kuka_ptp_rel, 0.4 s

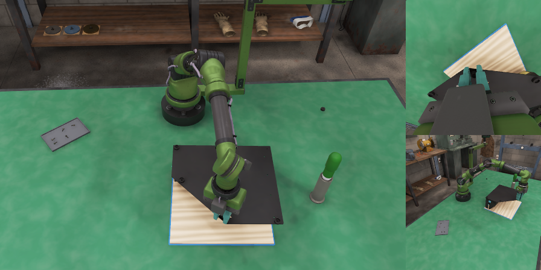R joints -17 48 -17 56 -15 92 5, 549 81 142, 0 0 -100, -50 -86 0, 17. Camera 1041 -29 1005, -67 7 -74, 8 100 3

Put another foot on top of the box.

PTP_REL {A1 0.03, A2 0.20, A3 0.09, A4 0.25, A5 0.27, A6 -0.55, A7 0.21}
GRIP(28.5)
